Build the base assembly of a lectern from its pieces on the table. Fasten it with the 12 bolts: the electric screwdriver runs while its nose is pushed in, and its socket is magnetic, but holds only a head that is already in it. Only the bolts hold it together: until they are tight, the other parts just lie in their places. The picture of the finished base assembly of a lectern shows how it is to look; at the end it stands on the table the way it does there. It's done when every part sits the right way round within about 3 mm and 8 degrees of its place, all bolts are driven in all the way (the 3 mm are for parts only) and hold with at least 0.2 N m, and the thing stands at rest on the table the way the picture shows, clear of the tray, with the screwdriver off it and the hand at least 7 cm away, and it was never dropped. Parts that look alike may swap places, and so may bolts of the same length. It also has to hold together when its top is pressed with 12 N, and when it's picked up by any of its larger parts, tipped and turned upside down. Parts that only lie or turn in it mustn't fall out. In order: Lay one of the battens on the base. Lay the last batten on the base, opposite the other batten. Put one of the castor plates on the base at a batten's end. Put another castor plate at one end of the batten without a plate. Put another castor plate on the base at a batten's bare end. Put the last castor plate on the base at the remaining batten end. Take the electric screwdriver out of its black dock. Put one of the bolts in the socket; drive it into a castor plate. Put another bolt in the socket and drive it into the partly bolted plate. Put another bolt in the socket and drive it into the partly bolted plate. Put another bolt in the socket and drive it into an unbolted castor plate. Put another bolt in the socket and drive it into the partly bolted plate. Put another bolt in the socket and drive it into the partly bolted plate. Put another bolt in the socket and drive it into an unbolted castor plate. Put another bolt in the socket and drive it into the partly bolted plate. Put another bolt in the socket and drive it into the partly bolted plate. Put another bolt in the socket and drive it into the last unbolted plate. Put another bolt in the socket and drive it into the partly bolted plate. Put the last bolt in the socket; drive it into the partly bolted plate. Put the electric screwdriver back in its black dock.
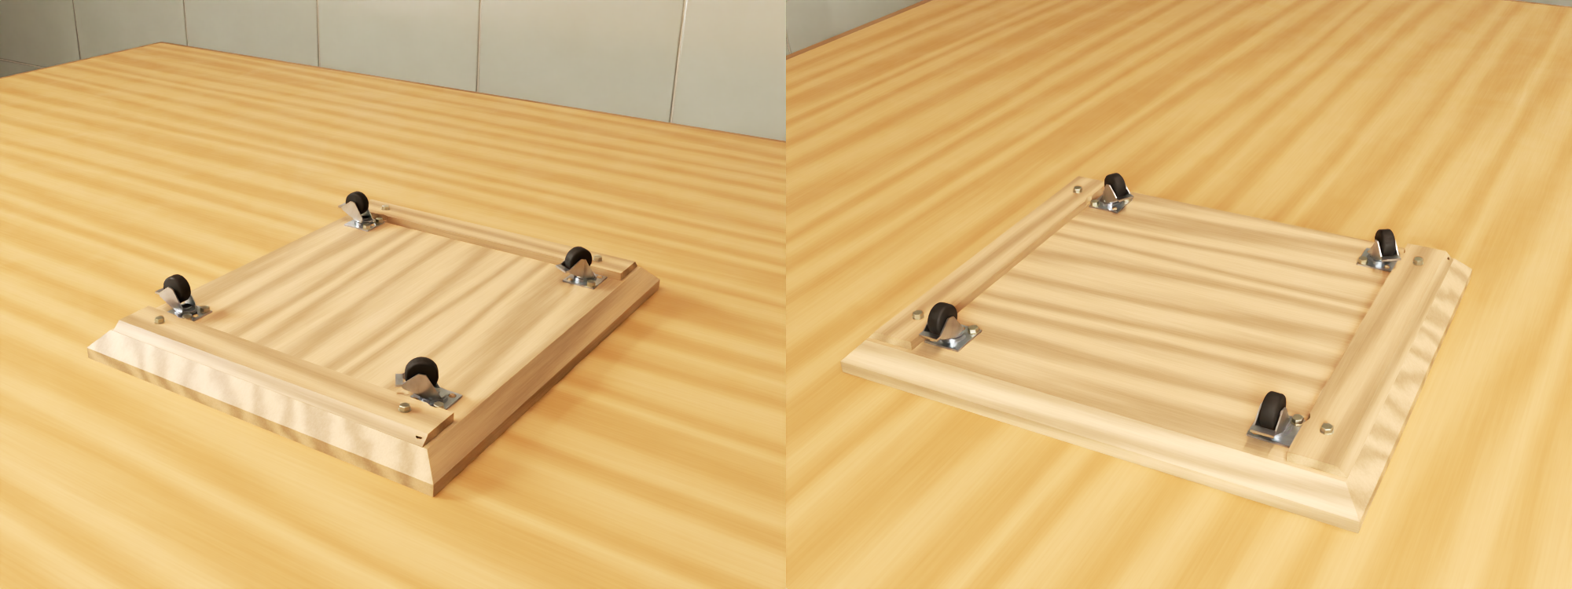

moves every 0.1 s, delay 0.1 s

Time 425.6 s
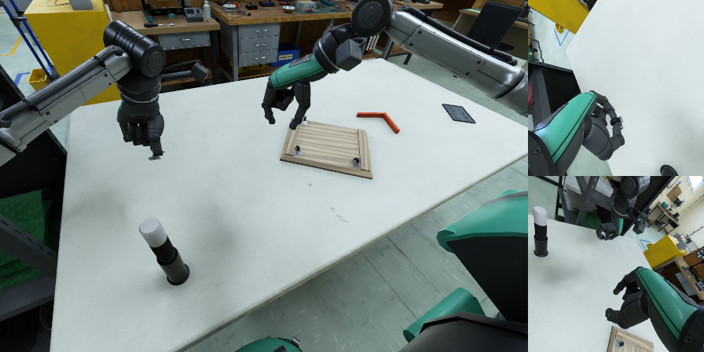C547 R512566350500600500405500532017t515524625i515569625m507544574r490540566l479539560e603536299 L444585342505592461560466427001t518464605i519441607m506455563r490457556l478458551e419544267 E473540

L494481509511479508500e504485504
L494481510511479507500
L494479510512479507500
L494479509513480508500e506487504
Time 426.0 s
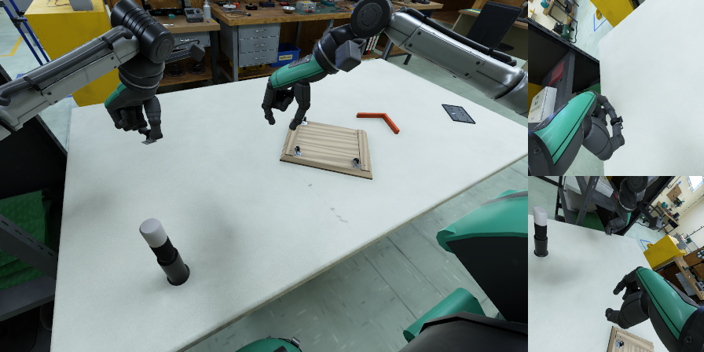C547 R512566350500600500405500532017t515524625i515569625m507544574r490540566l479539560e603536299 L441577347504598478583484446001t518464605i519441607m506455563r490457556l478458551e421539269 E473540

L494479509514480508500e506482503
L494479509514481507500
L496482508511484506500e510486504
L497489506508488504500e509487503
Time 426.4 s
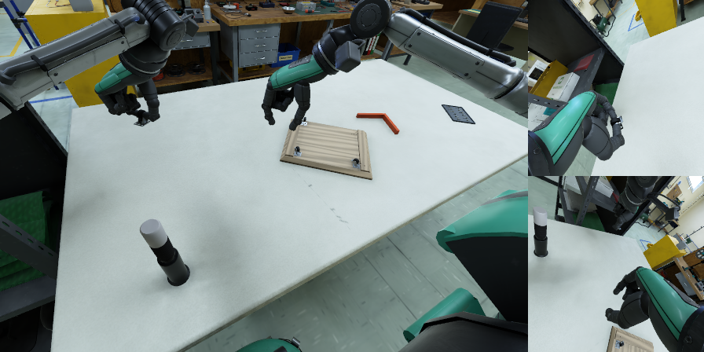C547 R512566350500600500405500532017t515524625i515569625m507544574r490540566l479539560e603536299 L439569352497600498595502470001t518464605i519441607m506455563r490457556l478458551e425532270 E473540

L498494504504493502500
hold
L500501499
hold
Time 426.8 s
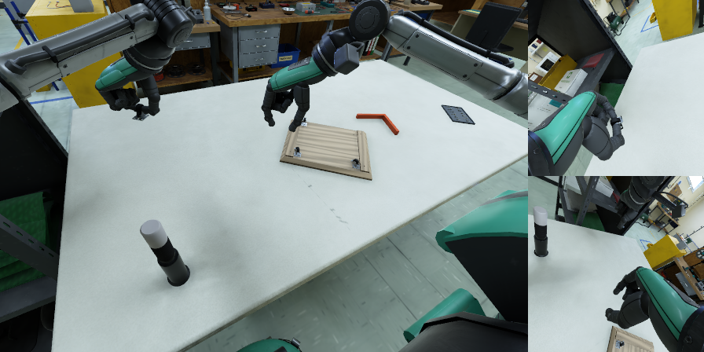C547 R512567351500600500405500532017t515524625i515569625m507544574r490540566l479539560e603536299 L438568353495600501597505476001t518464605i519441607m506455563r490457556l478458551e426531271 E473540

hold
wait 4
B500498500
B500493500
B500488500
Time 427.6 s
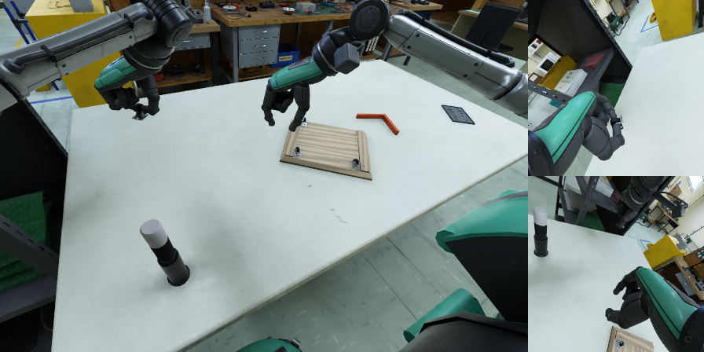C547 R512567351500600500405500532017t515524625i515569625m507544574r490540566l479539560e604536299 L438568353496600501597504476001t518464605i519441607m506455563r490457556l478458551e427531271 E473540

B500484500
B500480500
B500476500
B500472500
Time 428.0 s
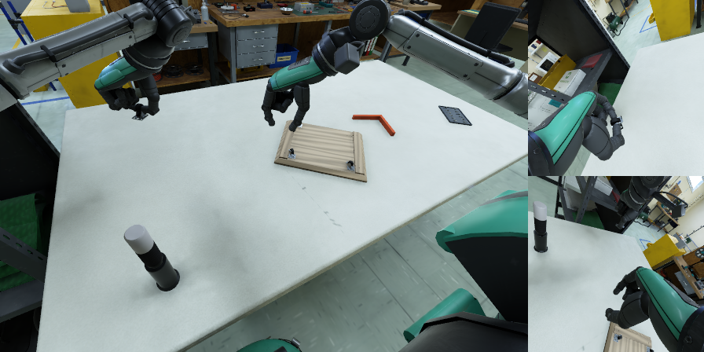C547 R512567351500600500405500532017t515524625i515569625m507544574r490540566l479539560e605536300 L438568353496600501597505476001t518464605i519441607m506455563r490457556l478458551e427531271 E473540

B500468500
B500464500
B500460500
B500456500
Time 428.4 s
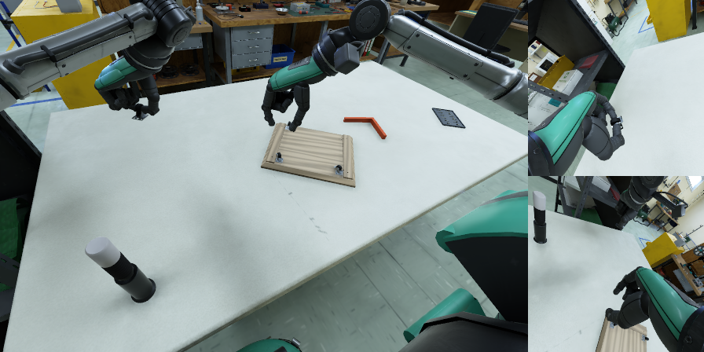C547 R512567351500600500405500532017t515524625i515569625m507544574r490540566l479539560e606536300 L438568353496600501597505476001t518464605i519441607m506455563r490457556l478458551e428531272 E473540

B500454500
B500451500
B500448500
B500446500
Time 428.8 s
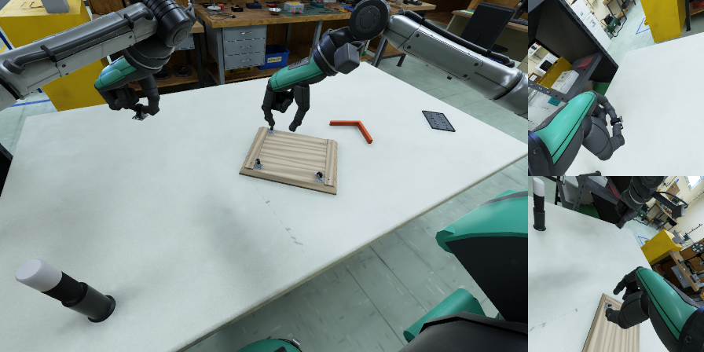C547 R512567351500600500405500532017t515524625i515569625m507544574r490540566l479539560e606536300 L438568353496600501597504476001t518464605i519441607m506455563r490457556l478458551e429531272 E473540

B500444500
B500442500
B500441500
B500440499
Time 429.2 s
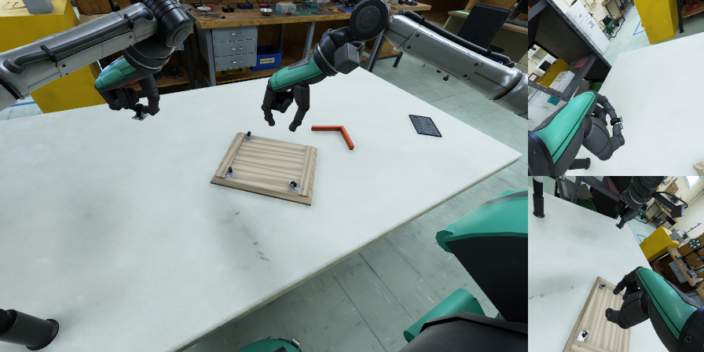C547 R512567351500600500405500532017t515524625i515569625m507544574r490540566l479539560e606536300 L438568353496600501597505476001t518464605i519441607m506455563r490457556l478458551e429531272 E473540

B500439500
B500439500
B500439500
B500439500
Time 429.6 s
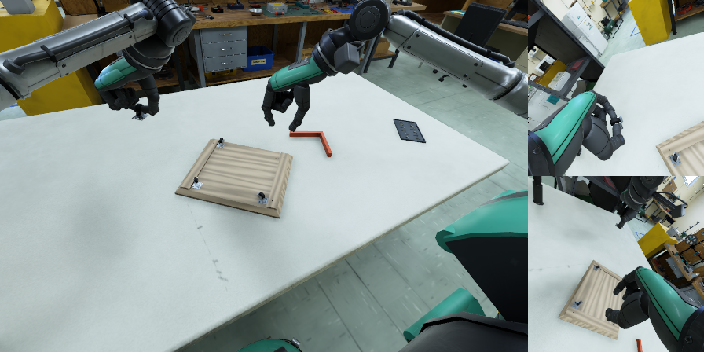C547 R512567351500600500405500532017t515524625i515569625m507544574r490540566l479539560e606536300 L438568353495600501597505476001t518464605i519441607m506455563r490457556l478458551e429531272 E473540

B500439500
B500440500
B500442500
B500444500
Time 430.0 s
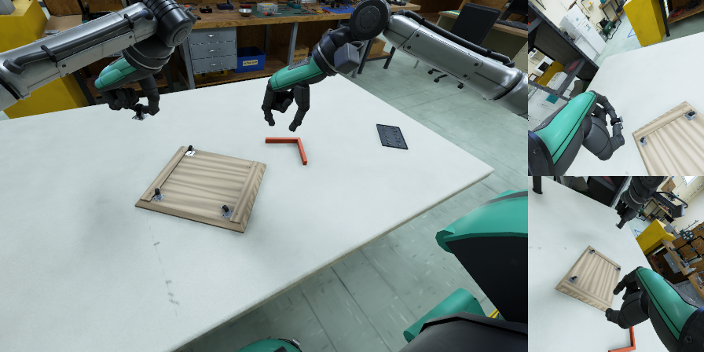C547 R512567351500600500405500532017t515524625i515569625m507544574r490540566l479539560e606536300 L438568353495600501597505476001t518464605i519441607m506455563r490457556l478458551e429531272 E473540

B500446500
B500448500
B500450500
B500453500
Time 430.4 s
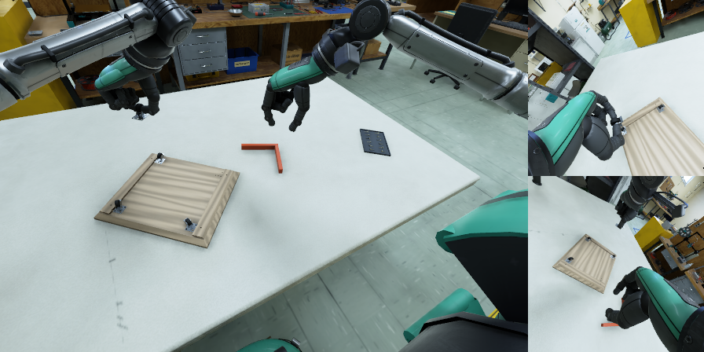C547 R512567351500600500405500532017t515524625i515569625m507544574r490540566l479539560e606536300 L438568353495600501597505476001t518464605i519441607m506455563r490457556l478458551e428531272 E473540

B500457499
B500460499
B500463500
B500467500
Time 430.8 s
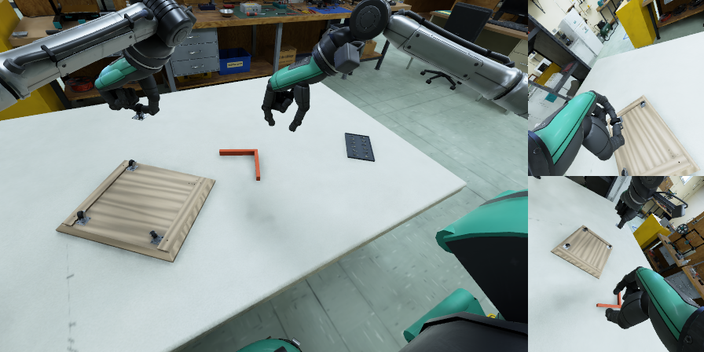C547 R512567351500600500405500532017t515524625i515569625m507544574r490540566l479539560e605536300 L438568353495600501597505476001t518464605i519441607m506455563r490457556l478458551e428531271 E473540

B500471500
B500475500
B500479500
B500484500
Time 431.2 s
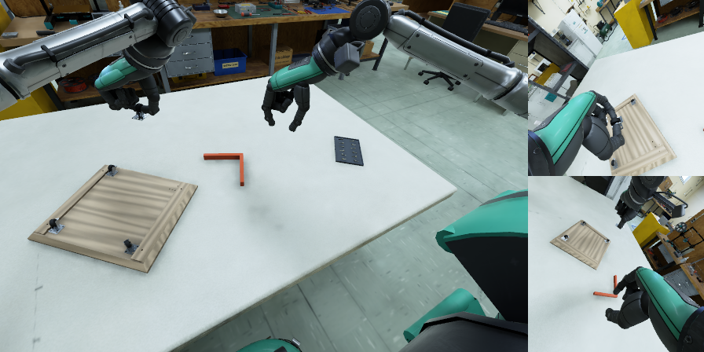C547 R512567351500600500405500532017t515524625i515569625m507544574r490540566l479539560e604536299 L438568353495600501597505476001t518464605i519441607m506455563r490457556l478458551e427531271 E473540

B500488500
B500492500
hold
hold
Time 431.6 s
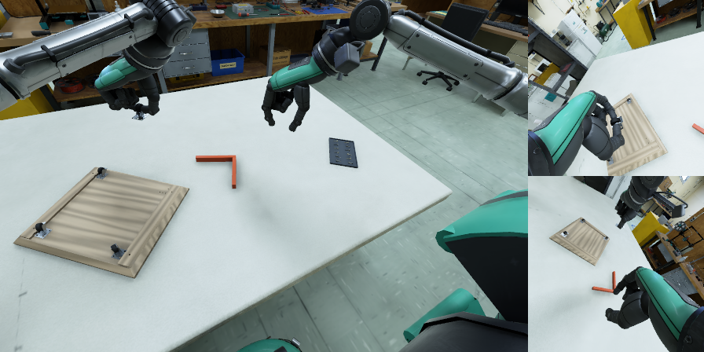C547 R512567351500600500405500532017t515524625i515569625m507544574r490540566l479539560e603536299 L438568353495600501597505476001t518464605i519441607m506455563r490457556l478458551e426531271 E473540

hold
hold
hold
hold
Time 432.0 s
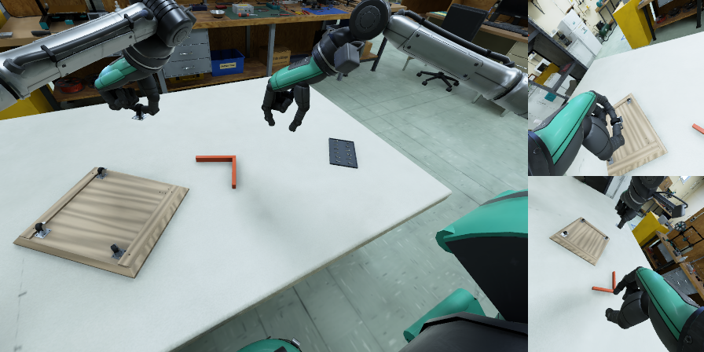C547 R512567351500600500405500532017t515524625i515569625m507544574r490540566l479539560e603536299 L438568353496600501597505476001t518464605i519441607m506455563r490457556l478458551e426531271 E473540

hold
hold
hold
Lt501495498
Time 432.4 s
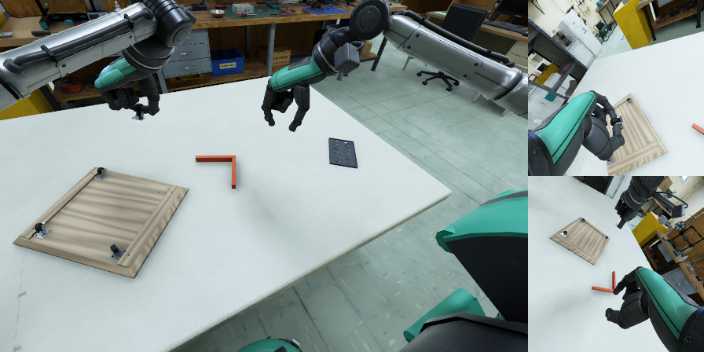C547 R512567351500600500405500532017t515524625i515569625m507544574r490540566l479539560e603536299 L438568353496600501597505476001t518464605i519441607m506455563r490457556l478458551e426531271 E473540

hold
hold
hold
hold
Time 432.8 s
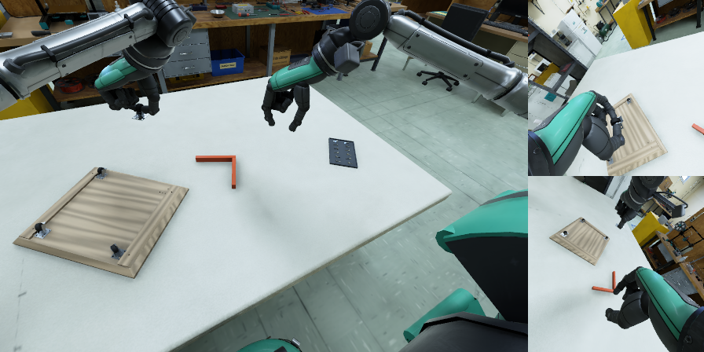C547 R512567351500600500405500532017t515524625i515569625m507544574r490540566l479539560e603536299 L438568353496600501597505476001t519465606i519441607m506455563r490457556l478458551e426531271 E473540

hold
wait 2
L500505499
L499516499e496502499
L498530499
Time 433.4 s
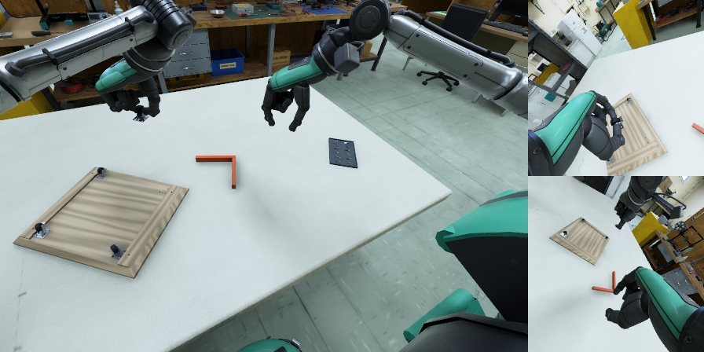C547 R512567351500600500405500532017t515524625i515569625m507544574r490540566l479539560e603536299 L438571353496600501597505476001t519465606i519441607m506455563r490457556l478458551e425531271 E473540

L497541499
L496548499e497521498
L496551498
L496551497
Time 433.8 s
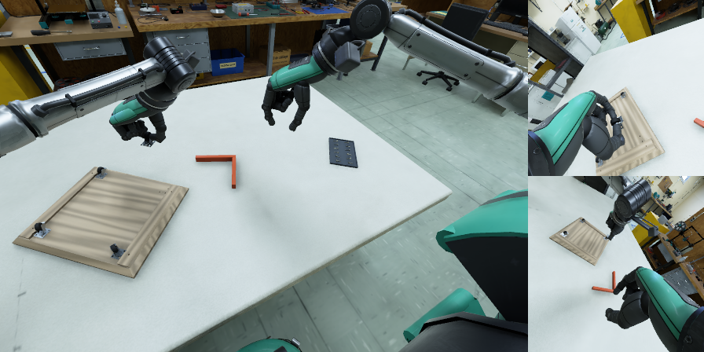C547 R512567351500600500405500532017t515524625i515569625m507544574r490540566l479539560e603536299 L436591353495600501597505476001t519465606i519441607m506455563r490457556l478458551e424540270 E473540

L497552498
L497549499
L498545499
L498536499
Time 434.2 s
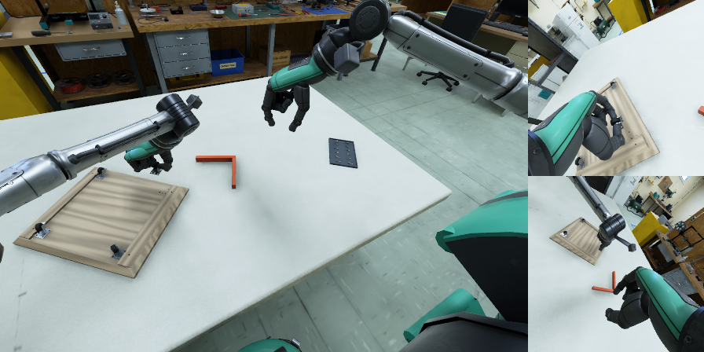C547 R512567351500600500405500532017t515524625i515569625m507544574r490540566l479539560e603536299 L435612352496600501597505476001t519465606i519441607m506455563r490457556l478458551e426551269 E473540

L499525500
L499517500
L500513500
L501511499
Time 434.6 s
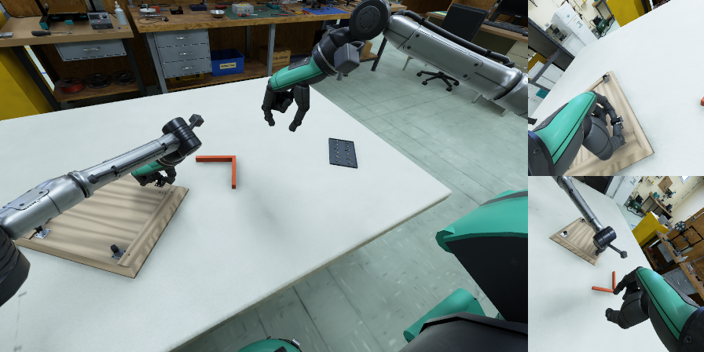C547 R512567351500600500405500532017t515524625i515569625m507544574r490540566l479539560e603536299 L434622352495600501597505476001t519465606i519441607m506455563r490457556l478458551e429555268 E473540

L501508500
L500505500
hold
hold
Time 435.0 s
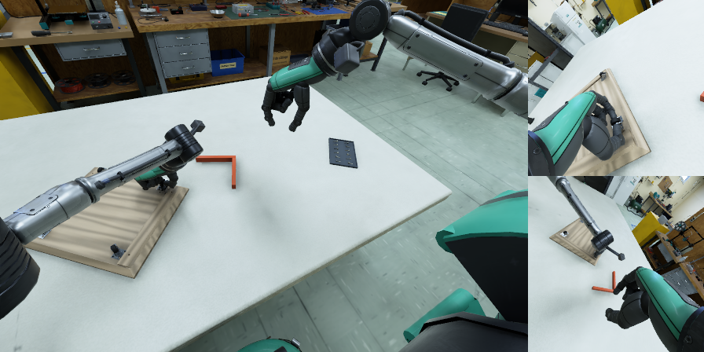C547 R512567351500600500405500532017t515524625i515569625m507544574r490540566l479539560e603536299 L435624352495600501597505476001t519465606i519441607m506455563r490457556l478458551e430557268 E473540

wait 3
E503501
E521505
E552511
E584519
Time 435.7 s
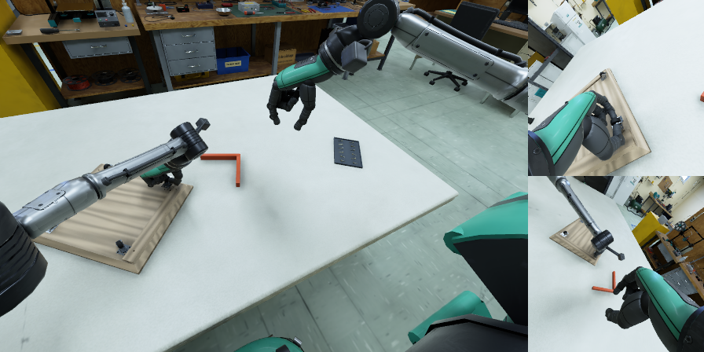C548 R521566349500600500408500539017t515524625i515569625m507544574r490540566l479539560e608536291 L444624357496600501595505469001t519465606i519441607m506455563r490457556l478458551e433556273 E477541

E607524
E611525
E596522
E564514
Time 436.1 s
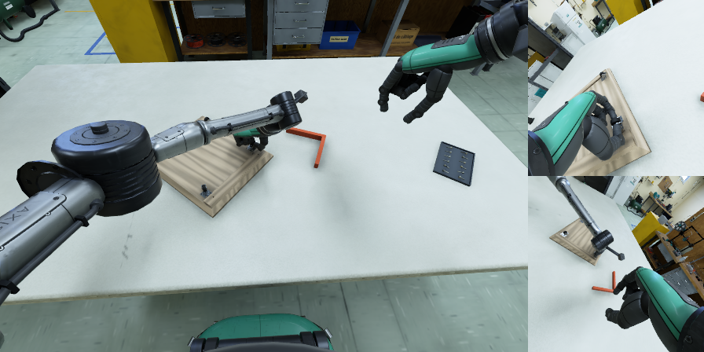C555 R571564329500600500434500575017t515524625i515569625m507544574r490540566l479539560e625534238 L505621369497600503572505431001t519465606i519441607m506455563r490457556l478458551e459554298 E503547

hold
hold
hold
hold
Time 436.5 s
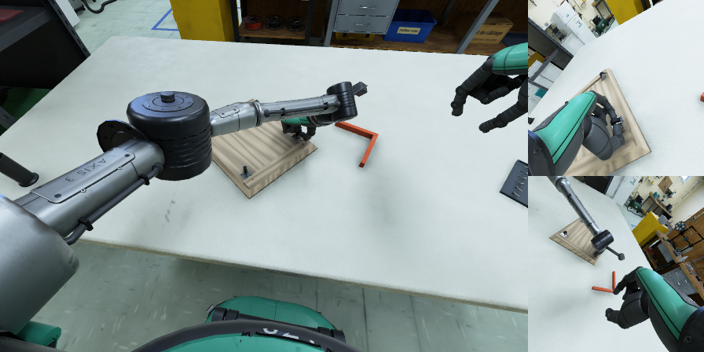C556 R582564320500600500443500582017t515524625i515569625m507544574r490540566l479539560e625533224 L521621367497600504564505423001t519465606i519441607m506455563r490457556l478458551e467553302 E510548

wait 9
Lt500494498
hold
hold
hold
L500500500
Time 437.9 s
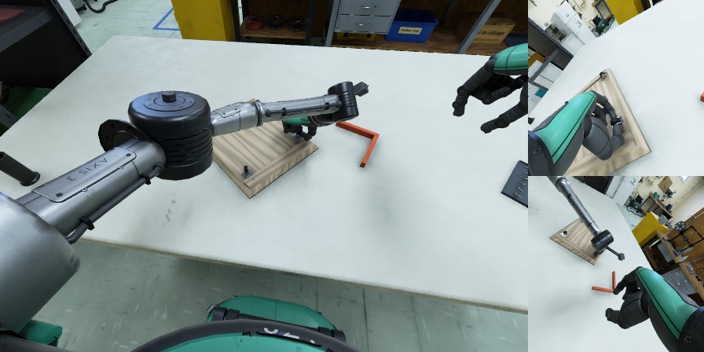C556 R582564320500600500443500582017t515524625i515569625m507544574r490540566l479539560e625533224 L521621367497600504564505423001t518464606i519441607m506455563r490457556l478458551e467553302 E510548

L500502499500499500500
L500504498
L500504498
L500503499
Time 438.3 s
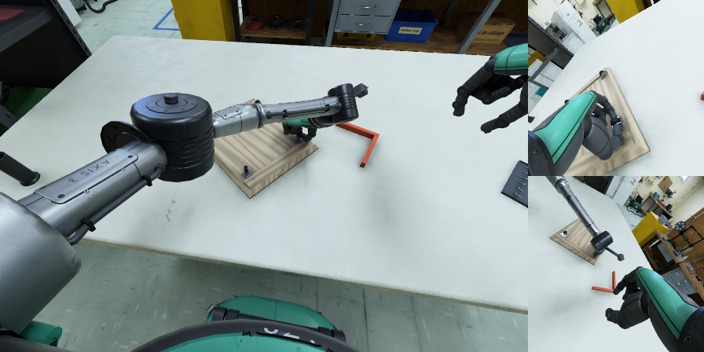C556 R582564320500600500443500582017t515524625i515569625m507544574r490540566l479539560e625533224 L521622367497600503565505424001t518464606i519441607m506455563r490457556l478458551e468554302 E510548

L500502500
L500502500
L500502499
L501502499
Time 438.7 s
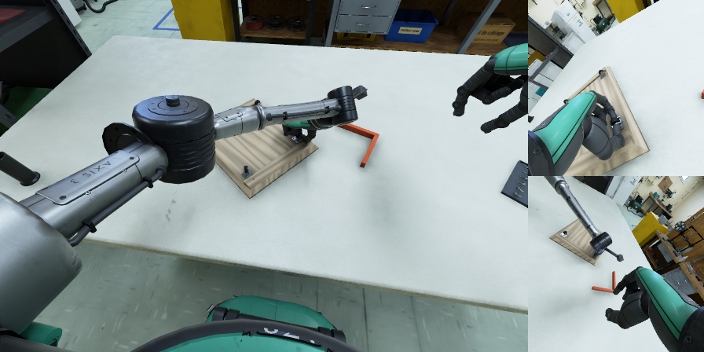C556 R582564320500600500443500582017t515524625i515569625m507544574r490540566l479539560e625533224 L521623367497600504565505424001t518464606i519441607m506455563r490457556l478458551e468554302 E510548

hold
hold
hold
hold
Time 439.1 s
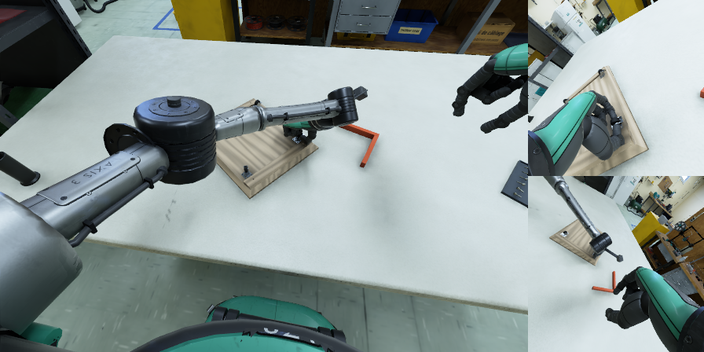C556 R582564320500600500443500582017t515524625i515569625m507544574r490540566l479539560e625533224 L521623367497600504565505424001t518464606i519441607m506455563r490457556l478458551e468555302 E510548

hold
hold
Le499519493
hold
Li500505498
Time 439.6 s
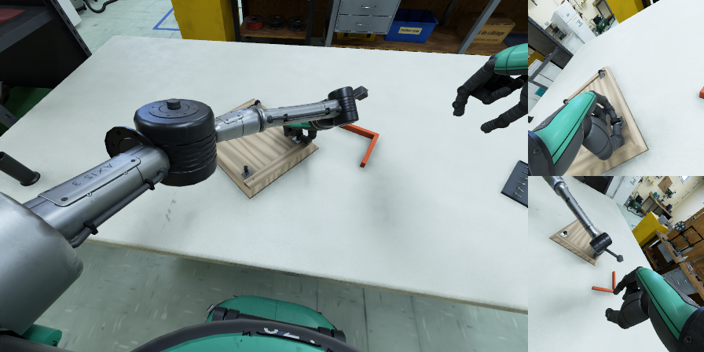C556 R582563320500600500443500582017t515524625i515569625m507544574r490540566l479539560e625533224 L521623366497600503565504424001t518464606i519441607m506455563r490457556l478458551e468559300 E510548

L500499499i500505498
L500500499
L501500500
L501500501
